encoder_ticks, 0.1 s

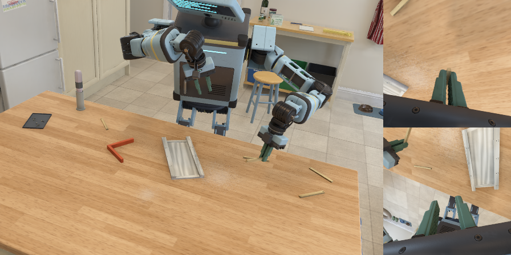R joints 120 10 -76 74 115 -98 52, 476 26 1117, -29 27 -92, 25 -90 -34, 30. L joints 76 56 -57 102 75 -80 -6, 510 297 867, 13 -22 -97, 71 70 -6, 6. Torso joints 436. Base. Camera 1777 118 1665, -87 -9 -48, -14 99 8
3419,2167,1181,2889,3360,930,2642,30,2907,2687,1395,3208,2906,1136,1983,6,436,0,0,2048

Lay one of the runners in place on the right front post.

3375,2151,1192,2842,3362,939,2563,30,2906,2688,1405,3226,2922,1160,1900,0,436,0,0,2048
